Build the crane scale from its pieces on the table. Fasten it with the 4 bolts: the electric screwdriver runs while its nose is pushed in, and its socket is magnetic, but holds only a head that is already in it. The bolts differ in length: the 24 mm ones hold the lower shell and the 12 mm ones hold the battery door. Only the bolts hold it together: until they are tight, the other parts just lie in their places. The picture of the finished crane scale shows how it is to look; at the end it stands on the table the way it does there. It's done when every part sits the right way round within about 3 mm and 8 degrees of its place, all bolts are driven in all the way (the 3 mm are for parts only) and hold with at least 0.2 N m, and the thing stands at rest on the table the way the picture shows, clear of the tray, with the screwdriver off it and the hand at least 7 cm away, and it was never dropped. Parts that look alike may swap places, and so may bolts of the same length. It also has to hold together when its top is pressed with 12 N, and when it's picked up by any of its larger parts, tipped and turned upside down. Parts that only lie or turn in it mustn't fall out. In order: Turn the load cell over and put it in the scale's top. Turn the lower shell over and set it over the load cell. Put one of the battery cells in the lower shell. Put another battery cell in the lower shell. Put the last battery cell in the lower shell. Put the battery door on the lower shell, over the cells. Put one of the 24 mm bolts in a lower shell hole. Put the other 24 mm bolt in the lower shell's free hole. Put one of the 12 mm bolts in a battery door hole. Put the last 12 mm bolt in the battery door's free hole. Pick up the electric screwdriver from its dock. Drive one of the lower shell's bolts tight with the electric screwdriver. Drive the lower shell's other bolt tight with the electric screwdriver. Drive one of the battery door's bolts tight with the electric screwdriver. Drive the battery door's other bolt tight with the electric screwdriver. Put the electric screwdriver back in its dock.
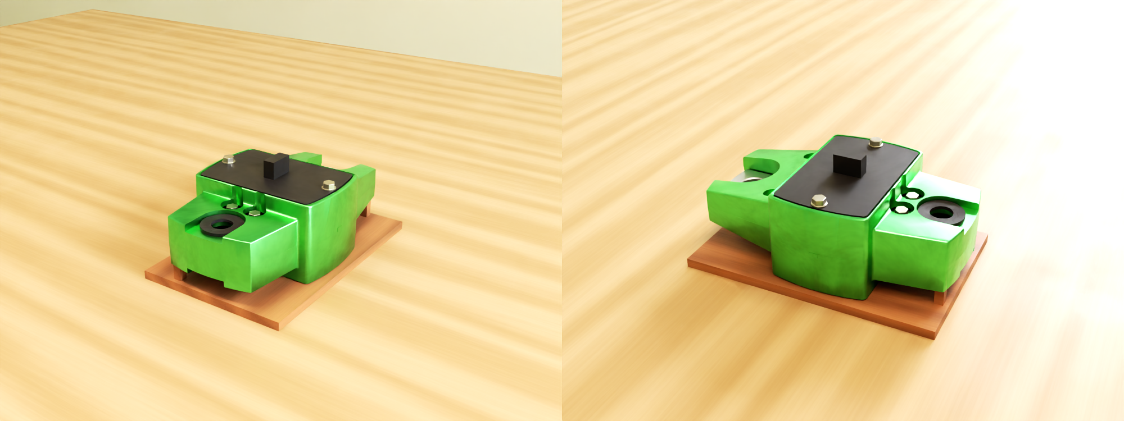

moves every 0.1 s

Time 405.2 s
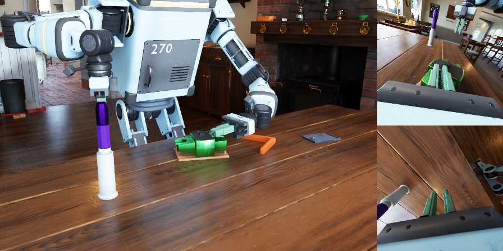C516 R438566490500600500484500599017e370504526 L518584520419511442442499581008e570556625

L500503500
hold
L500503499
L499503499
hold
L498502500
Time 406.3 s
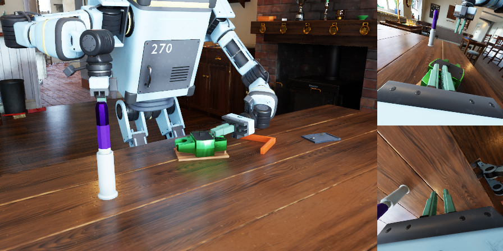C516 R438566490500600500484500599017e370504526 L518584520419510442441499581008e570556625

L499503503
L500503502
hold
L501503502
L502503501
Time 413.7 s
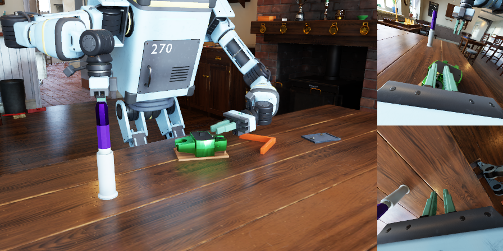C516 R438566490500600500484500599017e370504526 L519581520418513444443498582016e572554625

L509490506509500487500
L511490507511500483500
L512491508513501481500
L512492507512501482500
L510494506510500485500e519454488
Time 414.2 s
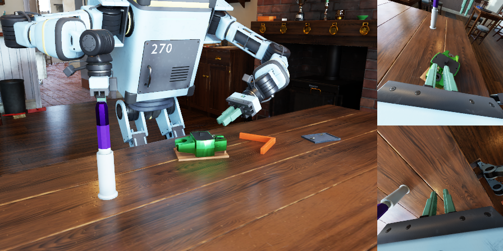C516 R438566490500600500484500599017e370504526 L524576524428549451443500582016e589533622

L507497505507500490500
L504498503504500494500
L502500502
hold
hold
hold
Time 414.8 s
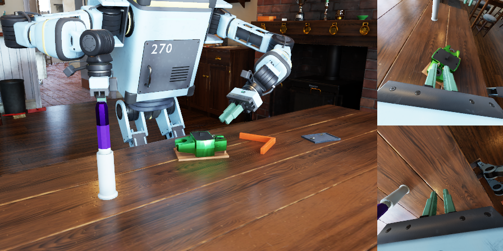C516 R438566490500600500484500599017e370504526 L526575525432557453443500582016e592524619

hold
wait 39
L500500500500500500484
L498501502502502497500
L496503504505505492500
L494506507508509486500
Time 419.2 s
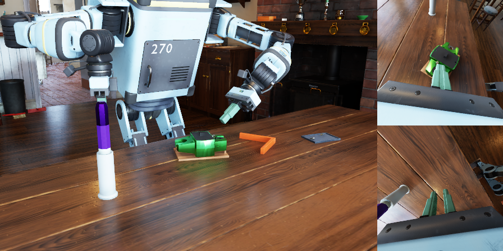C516 R438566490500600500484500599017e370504526 L525576526435564460448500585000e591521617

L492510510511512480500e488467470
L492511510512514477500
L493510510512515475500
L493509511510515474500
L493507510508515474500e468471468
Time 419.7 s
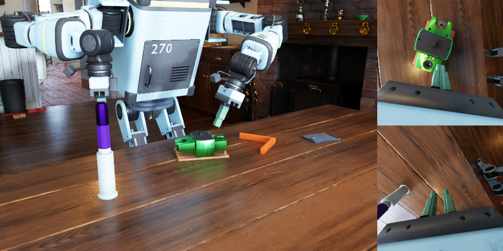C516 R438566490500600500484500599017e370504526 L521582532464593490473500596000e581505600

L494508510507514474500
L495508509505513475500
L496509506503511480500
L498511503502507487500
L500514502501504493500
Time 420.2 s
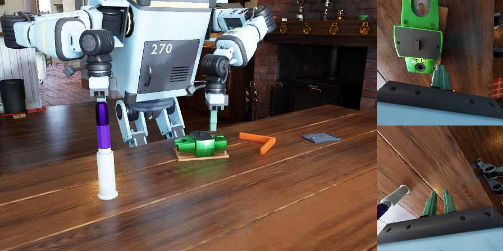C516 R437566490500600500484500599017e370504526 L519587535499600500492500600000e564497588

L501515500
L500513499
L500509498
L500505498
L501502498
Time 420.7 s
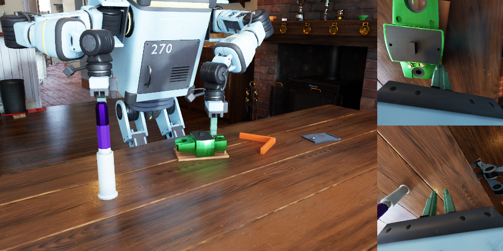C516 R438566490500600500484500599017e370504526 L519593535500600500493500600000e562501587

L501500497
L501500497
hold
hold
L500499502
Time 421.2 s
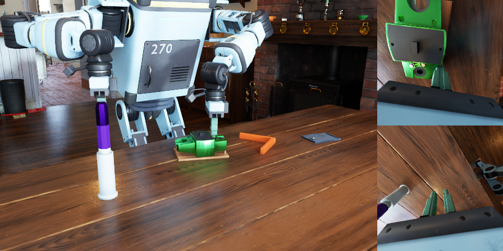C516 R438566490500600500484500599017e370504526 L519593534500600500493500600000e562501587

L500498505e501494501
L500492505
L500484502
L500479502
L499475501
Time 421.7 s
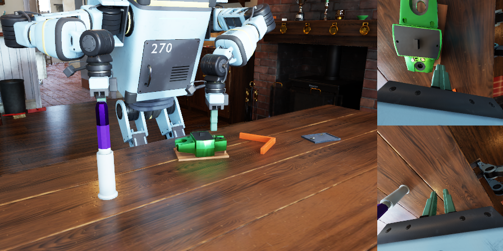C516 R438566490500600500484500599017e370504526 L519586536500600500493500600000e564496588

L499481501
L500492501
hold
hold
hold
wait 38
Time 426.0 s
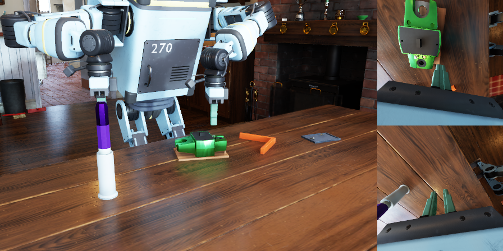C516 R438566490500600500484500599017e370504526 L519581536500600500493500600000e565493589

L500500496
L500501490
L499502482
L499503476
L498503472e478510490
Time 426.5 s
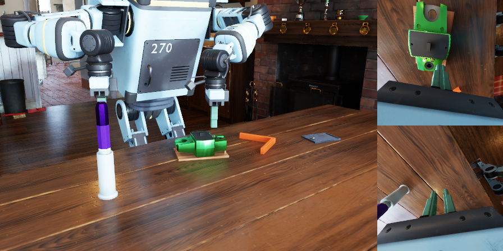C516 R438566490500600500484500599017e370504526 L519582529500600500493500600000e560496586

L498503471
L499504479
L500507489
L500506496
L500504499
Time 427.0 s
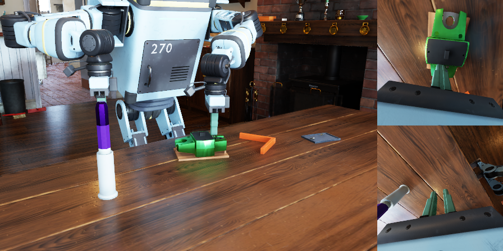C516 R438566490500600500484500599017e370504526 L518585520499600500493500600000e551502583

L500502500
L500501501
L501500502
L501500502
hold
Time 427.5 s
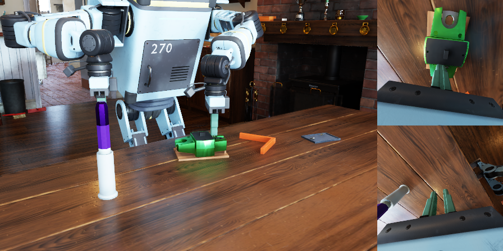C516 R438566490500600500484500599017e370504526 L518585520500600500493500600000e552502583

hold
L500497501
L501493502
L501492508
L500494516
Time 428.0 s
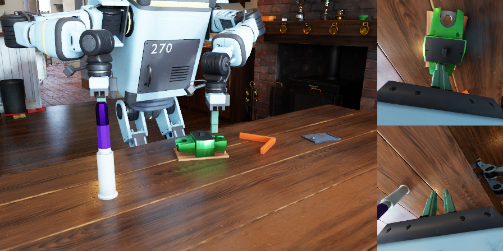C516 R438566490500600500484500599017e370504526 L519583522500600500493500600000e554500584

L500496522
L501497526e518485507
L501498524
L501498519
L500499512
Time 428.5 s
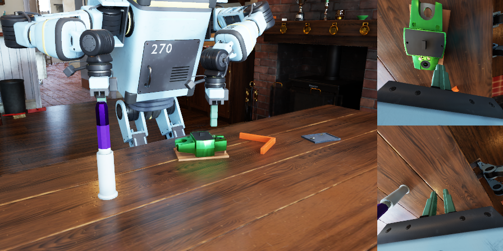C516 R438566490500600500484500599017e370504526 L519581534500600500493500600000e563493588

L500499507
L500499504
hold
hold
hold
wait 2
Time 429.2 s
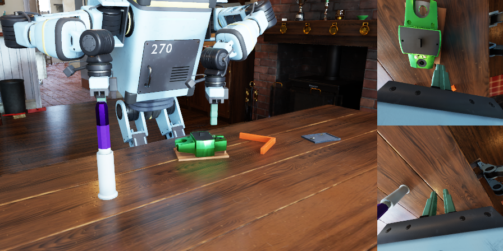C516 R438566490500600500484500599017e370504526 L519581536500600500493500600000e564492588

hold
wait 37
L500505499
L500514499
L500520499
L500522498
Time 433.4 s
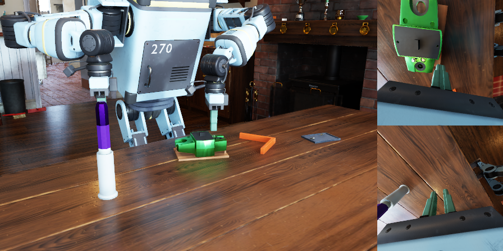C516 R438566490500600500484500599017e370504526 L519587535500600500493500600000e563496588

L501519498
L500513498
L500507497
L501502497
L501500497
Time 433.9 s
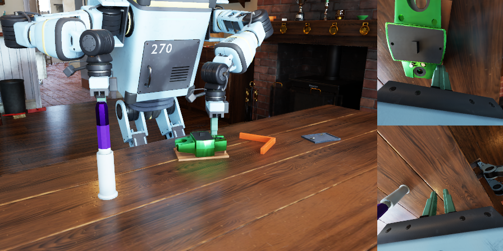C516 R438566490500600500484500599017e370504526 L520592534500600500493500600000e562501587

L500500498
L500500498
hold
L499500499
hold
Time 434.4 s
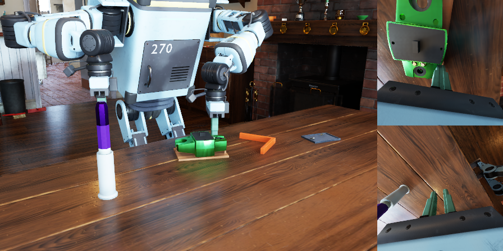C516 R438566490500600500484500599017e370504526 L520592534500600500493500600000e561501587

L499499501
L499498504e501494500
L500494505
L500486504
L500480504
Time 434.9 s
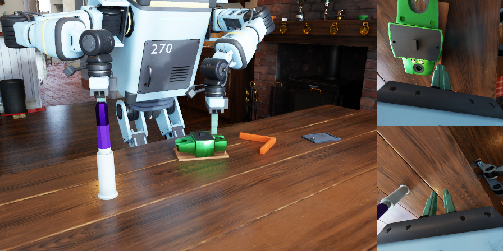C516 R438566490500600500484500599017e370504526 L519588535500600500493500600000e563498587

L499476503
L499479503
L500489502
hold
hold
hold
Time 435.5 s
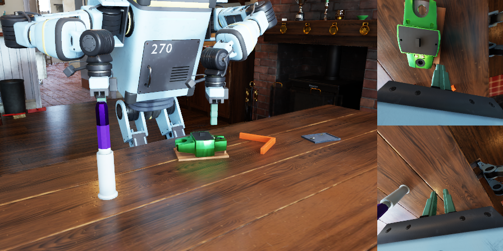C516 R438566490500600500484500599017e370504526 L519581536500600500493500600000e565493589

hold
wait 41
L502500500500499500515
L511501503500498500500
L522502506500497500500e514496508
L536502510500496500500
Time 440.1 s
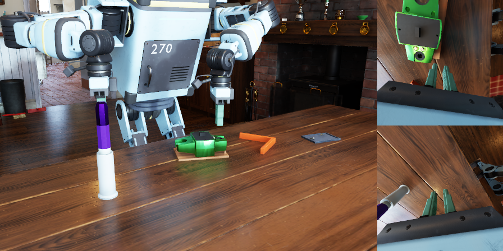C516 R437566490500600500484500599017e370504526 L524582538500600500490500600015e568492590

L546503512500495500500
L548505513500494500500e529498522
L547506514500494500500
L549505514501494500500
L550506515501494500500e525501525
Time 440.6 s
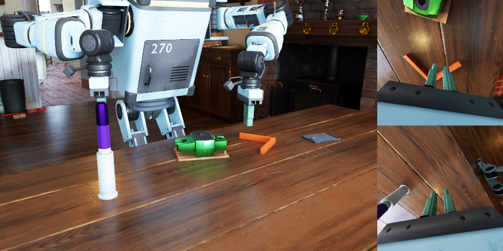C516 R437566490500600500484500599017e370504526 L553585545500600500478500598015e584491602

L550505515500494500500
L549505514500495500500
L548506514500495500500e518502523
L548504514500494500500
L548504514500494500500
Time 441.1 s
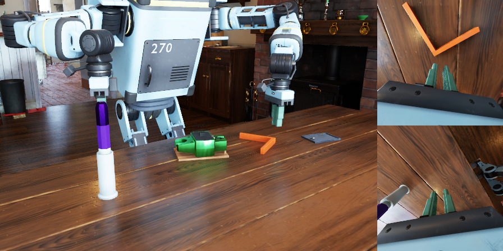C516 R438566490500600500484500599017e370504526 L579587553499600500468500595015e595492616

L547505514500494500500
L548505514500494499500
L548505514500494499500
L548505513500494500500
L549504513500494500500
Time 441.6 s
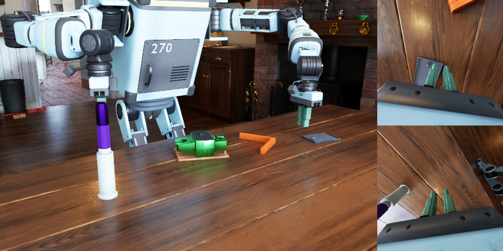C516 R438566490500600500484500599017e370504526 L606590560499600500457500590015e601497627

L549505514500494500500
L546505513500494500500
L539505512500495499500
L531503509500497499500
L521501505500498500500
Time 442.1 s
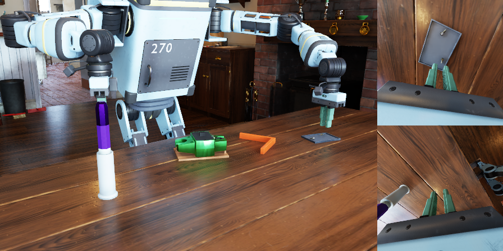C516 R438566490500600500484500599017e370504526 L627592566499600500450500586015e603503631

L511501503
L504500501
hold
hold
L500500500
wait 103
L498501499501500500500
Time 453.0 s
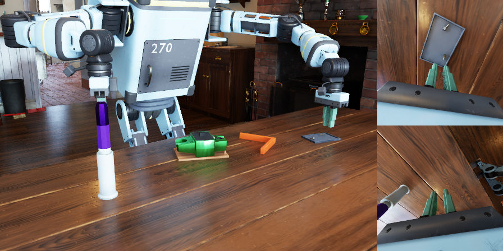C516 R438566490500600500484500599017e370504526 L629592567499600500449500586015e603504631

L493504497503500501500
L488507495505500503500
L484510495507500504500
L484511496507500504500
L489511498505501502500
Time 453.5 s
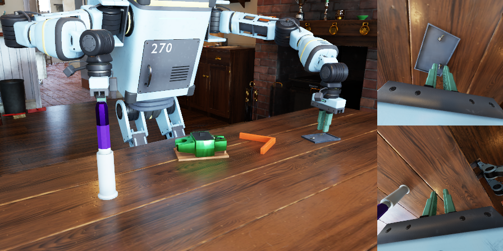C516 R438566490500600500484500599017e370504526 L623596565494599509449489586015e598508623

L495511500502501501500
L498510501
L500508501
hold
hold
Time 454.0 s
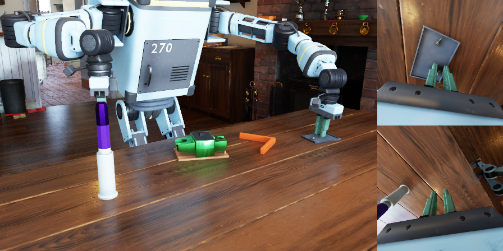C516 R437566490500600500484500599017e370504526 L621600565493599511450487586015e597511622

hold
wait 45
L501500498
hold
hold
L500500500500500500485
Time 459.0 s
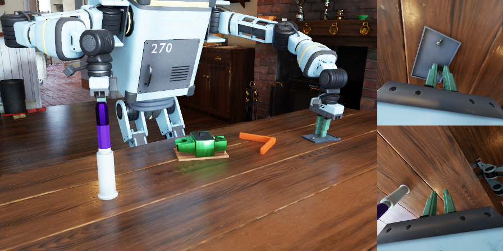C516 R438566490500600500484500599017e370504526 L621600564493599511450487586015e596511621

hold
hold
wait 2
L500496500
L500489500
L497481498e506484503
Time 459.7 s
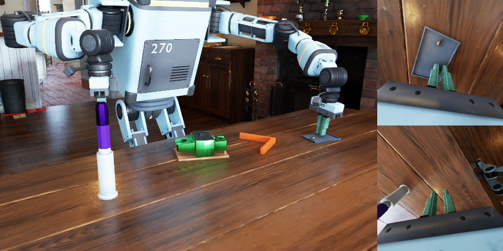C516 R438566490500600500484500599017e370504526 L621598564494599511450487586008e597510622

L490477495499500502500
L477480489498500503500
L464486483496500505500
L455491479495500506500e499492496
L453492477495500506500
